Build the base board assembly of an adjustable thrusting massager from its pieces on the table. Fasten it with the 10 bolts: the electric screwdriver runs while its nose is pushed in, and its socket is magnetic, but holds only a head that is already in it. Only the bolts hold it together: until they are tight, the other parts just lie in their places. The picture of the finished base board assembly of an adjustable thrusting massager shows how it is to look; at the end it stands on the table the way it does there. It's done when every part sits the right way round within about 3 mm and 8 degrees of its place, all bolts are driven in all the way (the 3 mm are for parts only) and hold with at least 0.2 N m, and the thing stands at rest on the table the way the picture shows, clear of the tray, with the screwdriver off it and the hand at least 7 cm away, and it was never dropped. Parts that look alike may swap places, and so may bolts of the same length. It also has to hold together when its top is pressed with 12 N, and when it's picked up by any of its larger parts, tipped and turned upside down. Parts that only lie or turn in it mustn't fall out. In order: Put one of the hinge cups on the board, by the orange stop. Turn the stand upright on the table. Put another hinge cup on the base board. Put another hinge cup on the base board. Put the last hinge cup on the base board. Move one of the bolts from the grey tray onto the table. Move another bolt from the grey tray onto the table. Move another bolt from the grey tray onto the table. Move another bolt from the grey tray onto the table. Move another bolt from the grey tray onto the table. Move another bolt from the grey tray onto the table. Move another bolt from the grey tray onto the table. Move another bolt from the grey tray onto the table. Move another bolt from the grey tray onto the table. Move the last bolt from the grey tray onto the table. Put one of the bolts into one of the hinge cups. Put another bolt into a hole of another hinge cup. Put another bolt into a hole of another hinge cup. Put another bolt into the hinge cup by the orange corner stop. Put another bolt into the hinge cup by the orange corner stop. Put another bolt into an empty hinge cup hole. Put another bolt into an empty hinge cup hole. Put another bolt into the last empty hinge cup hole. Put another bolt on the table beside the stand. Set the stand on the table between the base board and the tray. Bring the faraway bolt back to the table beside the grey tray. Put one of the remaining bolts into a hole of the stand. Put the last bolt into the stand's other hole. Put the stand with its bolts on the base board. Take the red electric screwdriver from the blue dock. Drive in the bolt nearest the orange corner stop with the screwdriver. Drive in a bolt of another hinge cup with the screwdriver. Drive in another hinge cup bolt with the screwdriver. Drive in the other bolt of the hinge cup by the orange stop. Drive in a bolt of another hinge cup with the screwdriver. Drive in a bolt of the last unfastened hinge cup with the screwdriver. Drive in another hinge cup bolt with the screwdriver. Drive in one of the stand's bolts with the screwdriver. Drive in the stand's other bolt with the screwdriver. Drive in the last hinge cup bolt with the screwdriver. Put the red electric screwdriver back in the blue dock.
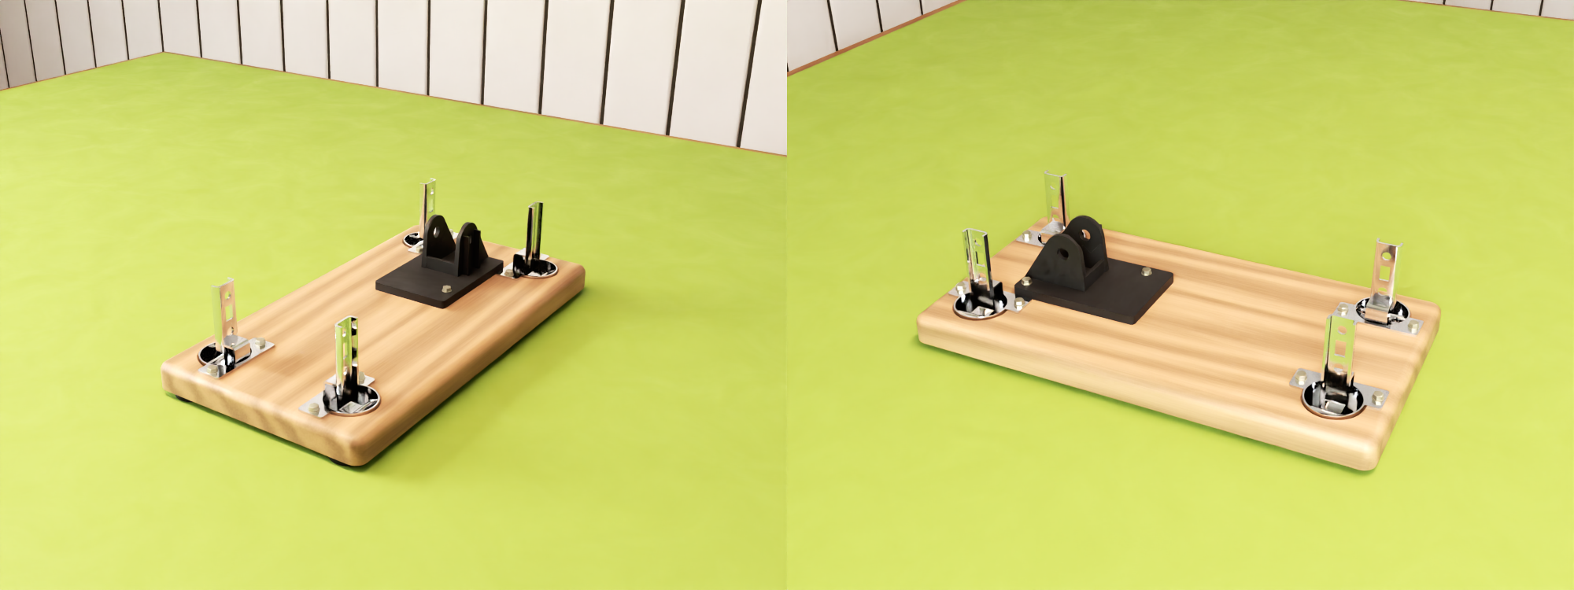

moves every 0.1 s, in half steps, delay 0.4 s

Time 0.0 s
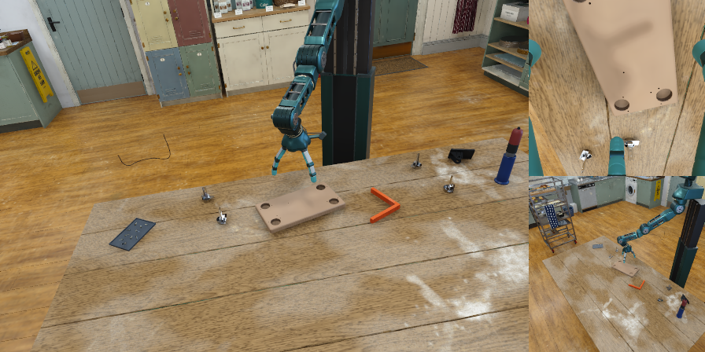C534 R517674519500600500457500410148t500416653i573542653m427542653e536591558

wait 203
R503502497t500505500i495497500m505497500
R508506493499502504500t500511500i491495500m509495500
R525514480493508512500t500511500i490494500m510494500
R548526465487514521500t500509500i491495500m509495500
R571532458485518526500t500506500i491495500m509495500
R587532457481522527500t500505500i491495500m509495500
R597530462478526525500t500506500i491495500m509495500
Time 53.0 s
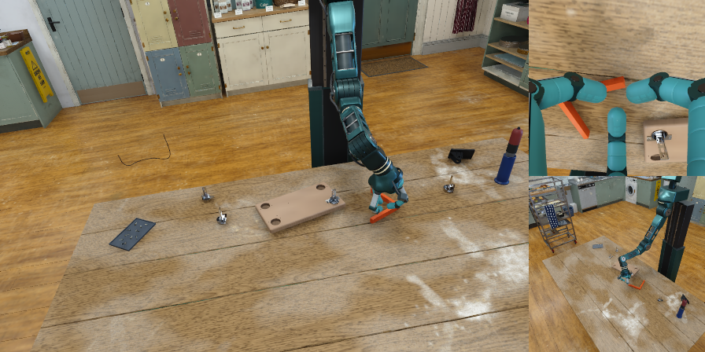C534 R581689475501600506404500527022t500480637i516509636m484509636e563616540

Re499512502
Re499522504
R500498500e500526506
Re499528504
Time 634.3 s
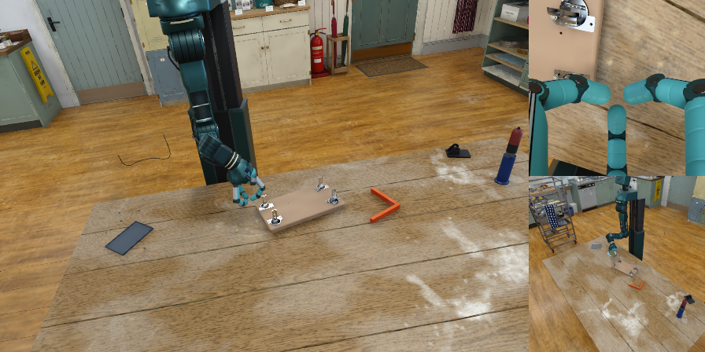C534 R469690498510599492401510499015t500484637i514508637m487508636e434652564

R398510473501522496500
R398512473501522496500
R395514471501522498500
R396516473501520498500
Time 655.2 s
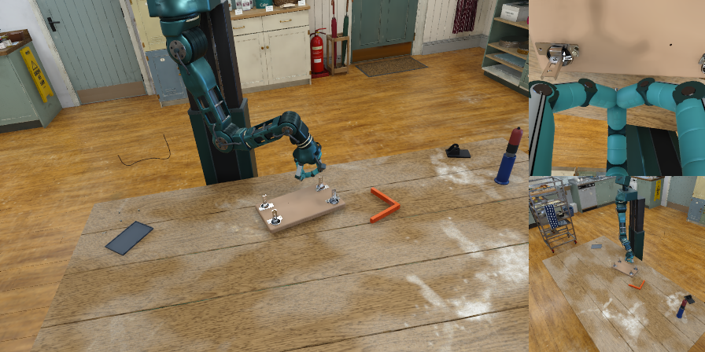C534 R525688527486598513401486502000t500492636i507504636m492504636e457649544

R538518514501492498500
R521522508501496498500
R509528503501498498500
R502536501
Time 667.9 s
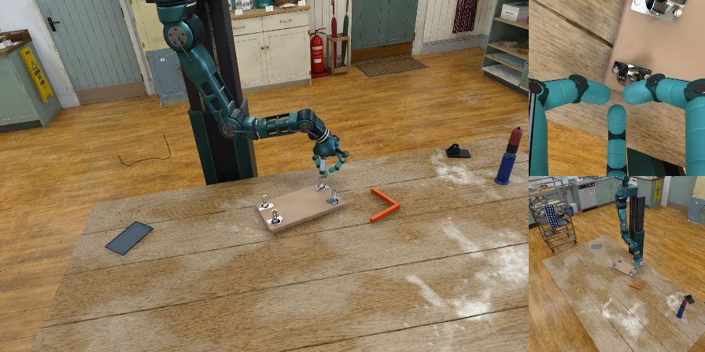C534 R545692535500600500401500486015t500484636i514508636m487508637e463638547

R493498492 B463501482
R493498492498504501500 B455501478
R493500490498504501500 B448501475
R495500491500504500500 B442501472
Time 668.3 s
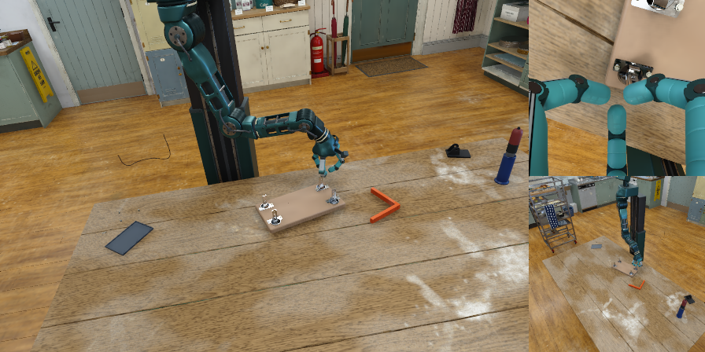C534 R544693536500600500401500489015t500484636i514508636m487508637e463638550

R495500491 B437502469
R493500492500502500500 B434502467
R494500495498502501500 B432502466
B432502466
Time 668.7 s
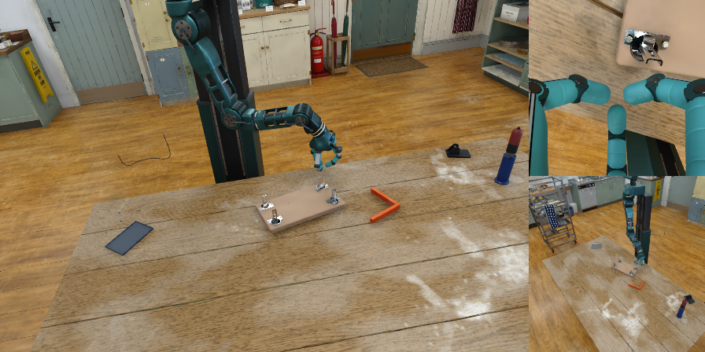C534 R543692547500600500400500499015t500484636i514508636m487508637e463638567

R499500498 B433502466
R501500498 B436502468
R502500499 B439502470
R505500503 B445502473
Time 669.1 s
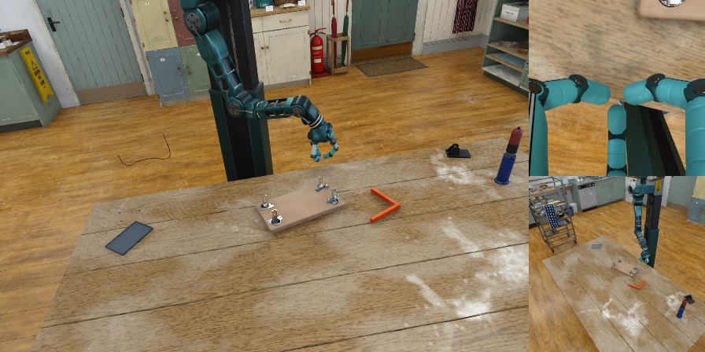C534 R543692564500600500401500511015t500484636i514508636m487508637e466638592

R507500504500498500500 B452501477
R508500506 B460501482
R509500508502496499500 B469501485
R508502506 B478501489
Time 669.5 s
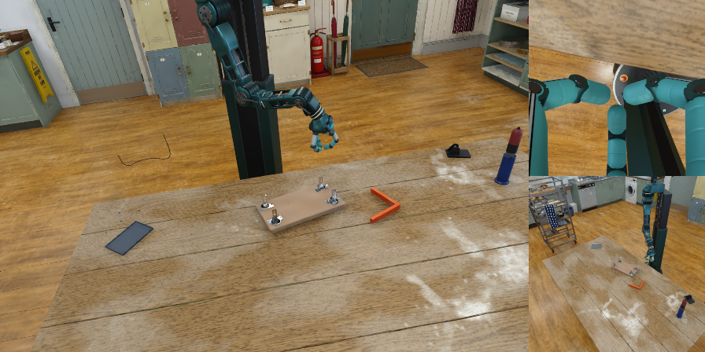C534 R547692581500600499402500521015t500484636i514508636m487508637e473638618

R508502506500496500500 B488500495
R511500507500496500500 B498500499
R509500508501496498500 B508500498
R502500501 B519500496
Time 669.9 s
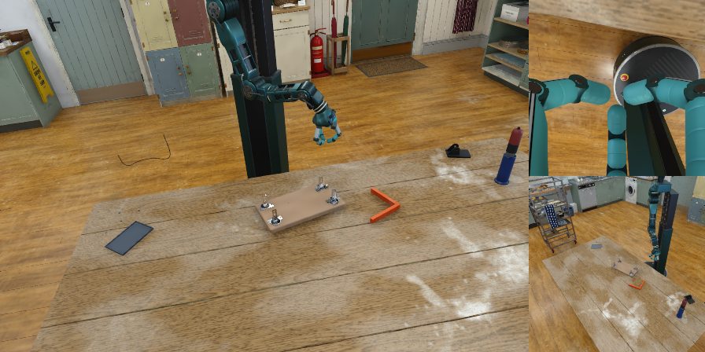C534 R552692593500600500403500524015t500484636i514508636m487508637e479638633

R496500495500500500500 B529500493
R493500490 B537500491
R493500492502502499500 B545500490
R494500494 B552500490
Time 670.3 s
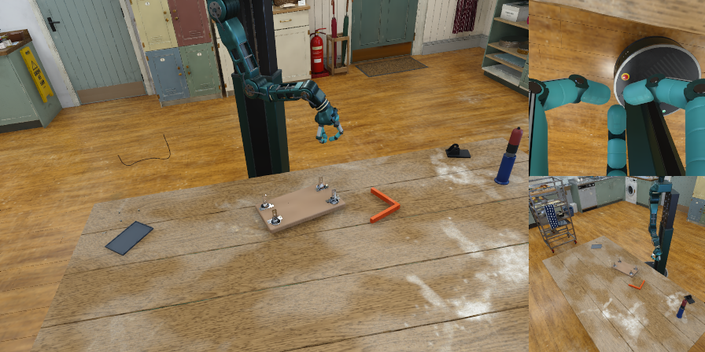C534 R553692595500600500402500521015t500484636i514508636m487508637e481638635

B558499489
B563499489
B567499490
R499500498 B568499491
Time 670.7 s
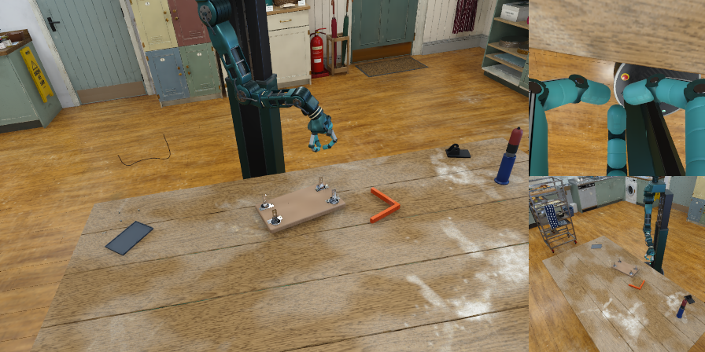C534 R543692576500600500403500524015t500484636i514508636m487508637e473638621

B568499490
B567499491
B564499491
R501500502 B560500491
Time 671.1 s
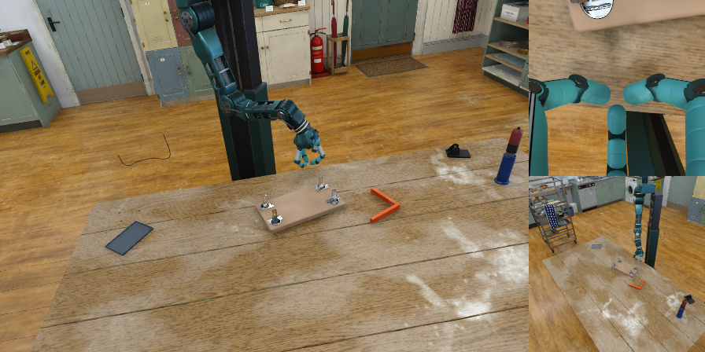C534 R527692549500600500404500528015t500484636i514508636m487508637e459638597

R501500504 B554500492
B547500492
B539500493
R504498505 B531500495
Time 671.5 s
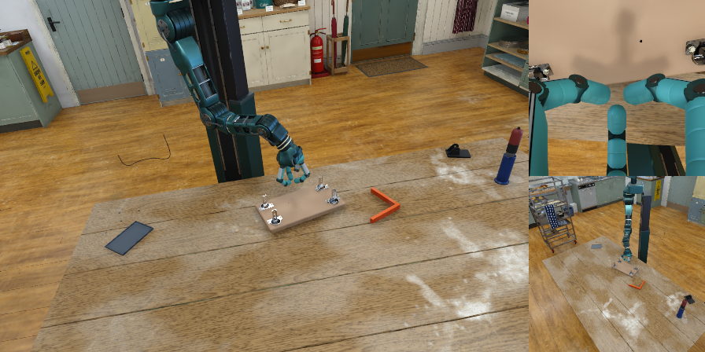C534 R510692521500600500405500531015t500484636i514508636m487508637e443638571

R506498506498498501500 B521500497
R507500508 B511500498
R507500508
R507500508500498500500
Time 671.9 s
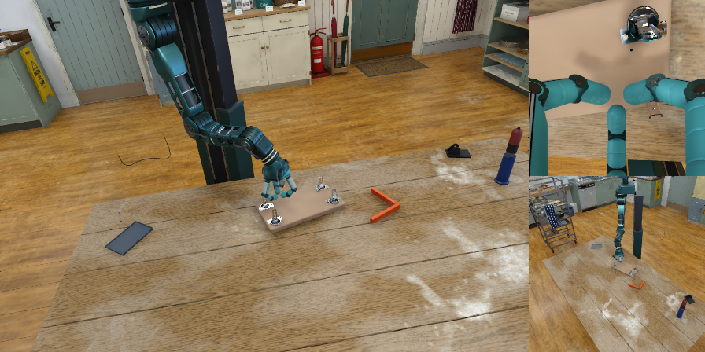C534 R498692503500600500405500533015t500484636i514508636m487508637e431638553

hold
R501500502
hold
hold
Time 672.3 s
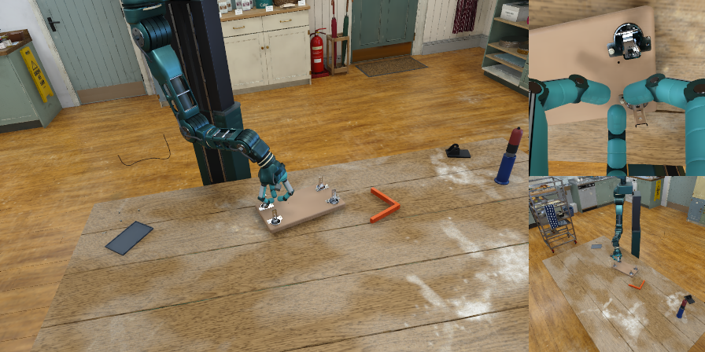C534 R496692500500600500405500532015t500484636i514508636m487508637e428638548

hold
hold
hold
R499500498
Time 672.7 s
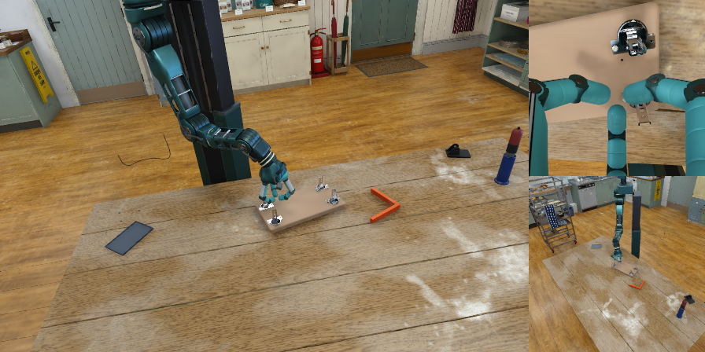C534 R496692501500600500405500531015t500484636i514508636m487508637e428638548

R500500500
R500500500
R498500499499500498500
R494500495497498497500
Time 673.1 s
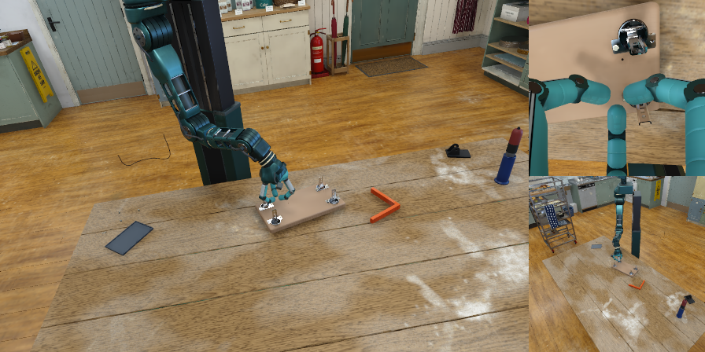C534 R496692501500600500405500531015t500484636i514508636m487508637e428638548

R484500488493494492500
R469502480487488485500
R456504472482482482500
R450506467481480485500
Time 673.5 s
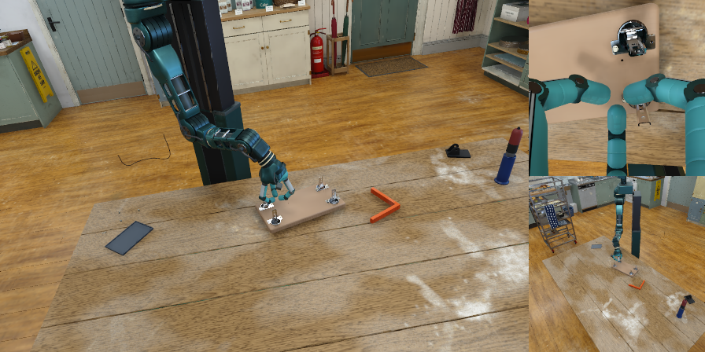C534 R496693501501600499405501531015t500484636i514508636m487508637e428638549

R448506466482478489500
R446506466481478491500
R439508464477476494500
R428508463475474499500
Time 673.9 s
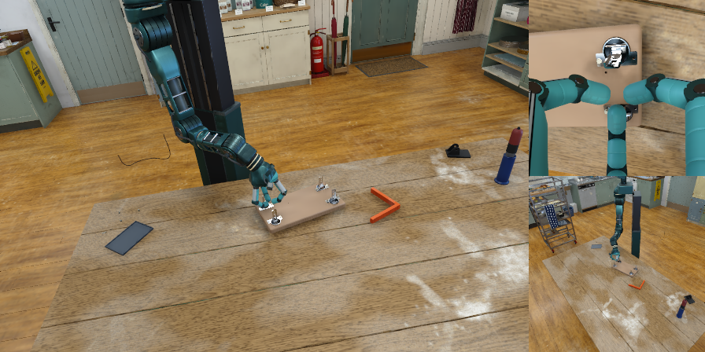C534 R489693496512599490403514520015t500484636i514508636m487508637e420640552

R420508464471470502500
R414508463469468507500
R408510465469468514500
R405508470468470518500
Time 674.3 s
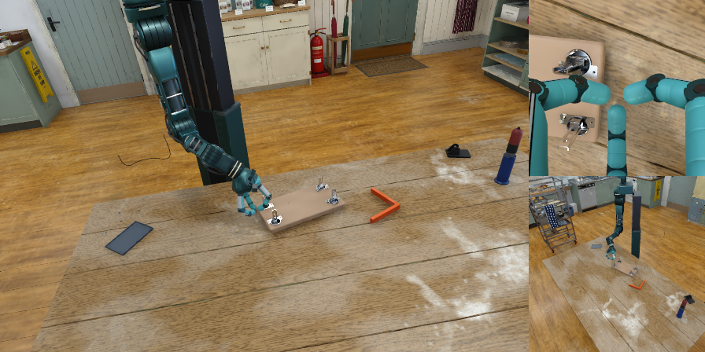C534 R476694488521595477402521500015t500484636i514508636m487508637e413642556

R403508477472470523500
R401506482473470529500
R398508487477472534500
R396510494480472537500
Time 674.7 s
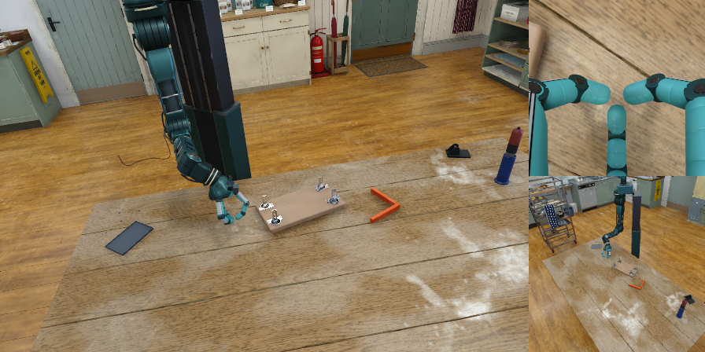C534 R457696479522589461404512473015t500484636i514508636m487508637e409642560

R396512500486472542500
R397510506489474545500
R398508514494474548500
R398508523499474551500
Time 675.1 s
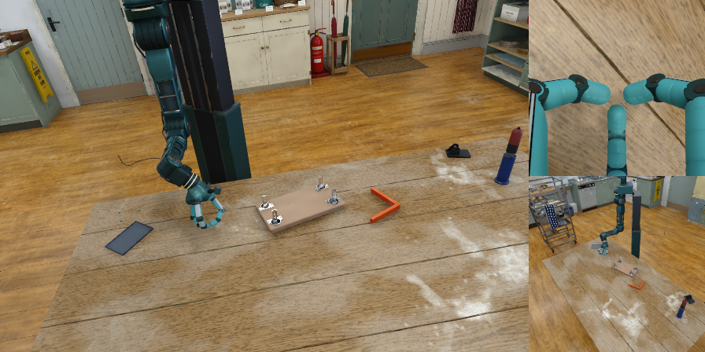C534 R435697476514584448413486453015t500484636i514508636m487508637e407642563

R400508528505474551500
R403506532513474548500
R405506537519474549500
R408510542525472549500
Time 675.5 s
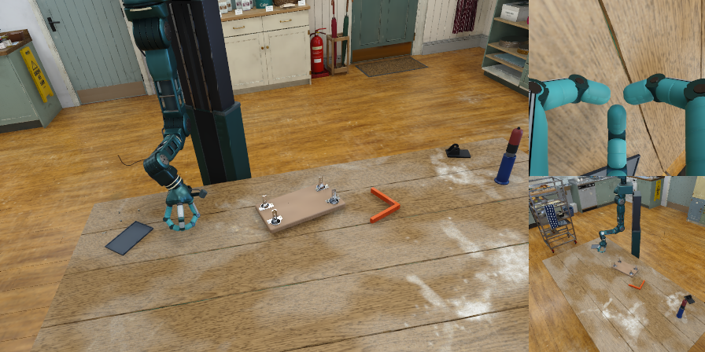C534 R412699478499582443434457439015t500484636i514508636m487508637e407642565

R413510551531470547500
R418508554537468541500
R422508559544466535500
R425506562549464529500
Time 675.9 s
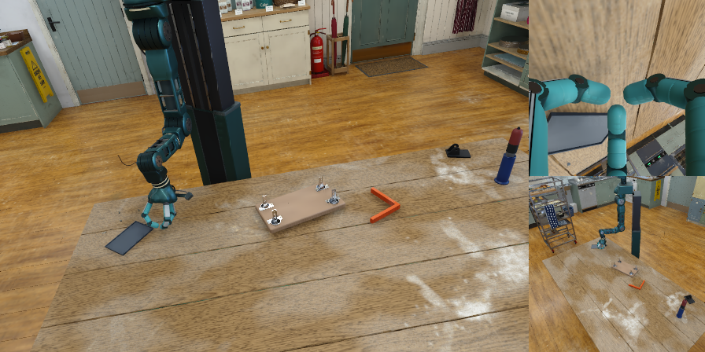C534 R391701486481584450466446423015t500484636i514508636m487508637e407642567

R434506564551464522500
R443506565552462513500
R449506566551460503500
R455506566551460495500
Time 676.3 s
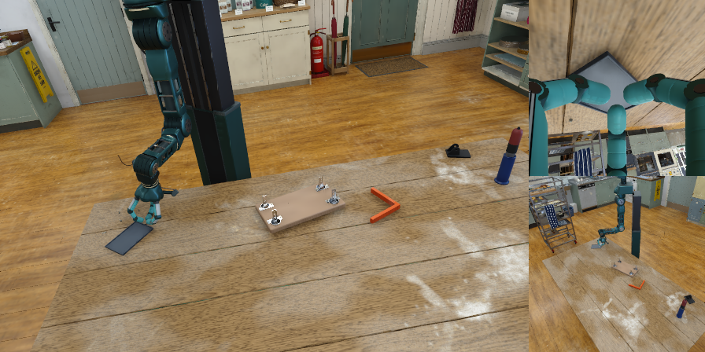C534 R374704500469590468501467406015t500484636i514508636m487508637e407642566

R463506564548462487500
R471506557544466478500
R479506542535474477500
R488506522523484485500
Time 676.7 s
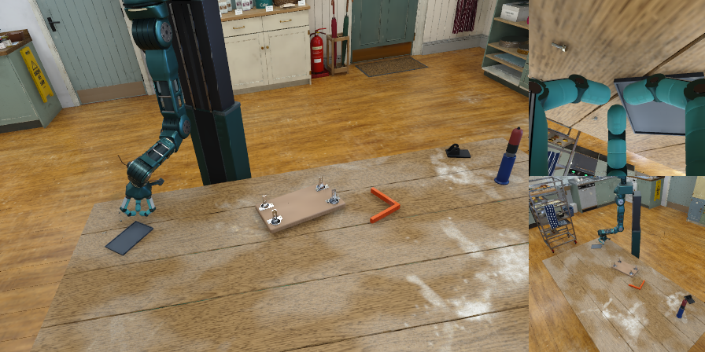C534 R362706515470595494531504405015t500484636i514508636m487508637e406642564

R495506510510492493500
R499506502503498497500
R498504501
hold
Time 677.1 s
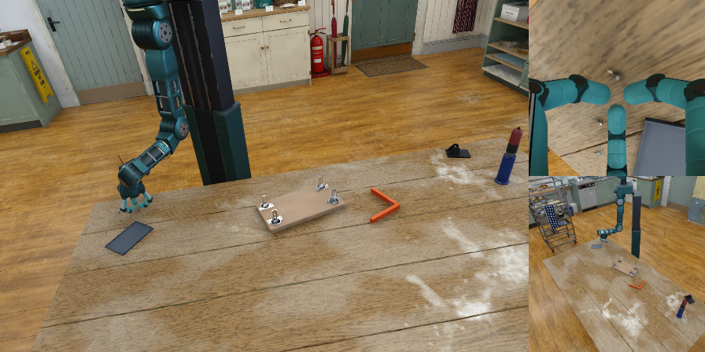C534 R357707527485597517553522418015t500484636i514508636m487508637e405642561

hold
hold
hold
hold
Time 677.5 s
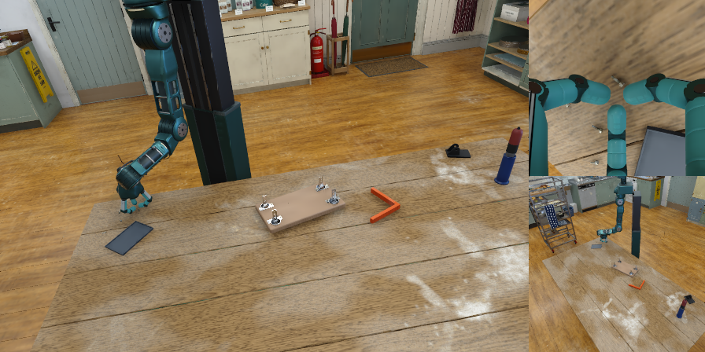C534 R356708528487597519555523420015t500484636i514508636m487508637e404642560

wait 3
R501504502
R501512504
R502520506500502500500
R502522506500504500500
R499518504
R499514502
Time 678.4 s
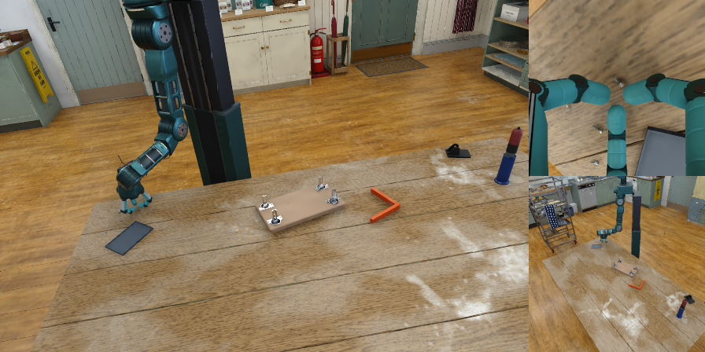C534 R356709528487597519555523420015t500484636i514508636m487508637e404642560

R500510500
R500506500
R500504500
hold
